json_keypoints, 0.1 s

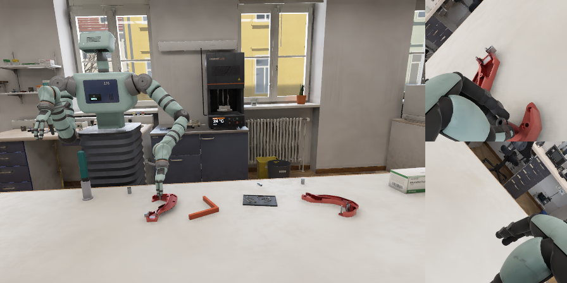R 424 -133 320, 0 0 -100, 100 0 0, 81, tips 13 -10 103, 18 89 104, 3 89 105. L 472 352 36, 3 -4 -100, -99 -11 -3, 5, tips 13 -29 104, 17 -47 106, 4 -46 105. Base. Camera 1560 548 515, -97 5 -22, 6 100 -3
{"right": {"points": [424.0, -132.3, 440.2, 373.5, -132.6, 320.3, 474.1, -133.0, 320.1], "thumb": [12.6, -10.3, 103.3], "index": [17.8, 89.0, 104.3], "middle": [3.4, 89.5, 105.3]}, "left": {"points": [468.2, 357.0, 156.0, 459.4, 350.8, 35.8, 484.4, 353.6, 36.5], "thumb": [12.7, -28.7, 104.2], "index": [17.5, -47.1, 105.7], "middle": [3.6, -45.7, 104.9]}, "base": [0.0, 0.0, 0.000]}

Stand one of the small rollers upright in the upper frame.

{"right": {"points": [423.9, -132.1, 440.2, 373.4, -132.5, 320.3, 474.0, -132.9, 320.2]}, "left": {"points": [468.1, 358.0, 156.1, 461.9, 352.1, 36.0, 481.7, 354.3, 36.5], "thumb": [13.7, -33.7, 103.2], "index": [17.7, -42.8, 103.8], "middle": [3.8, -43.9, 104.5]}, "base": [0.0, -0.2, 0.000]}
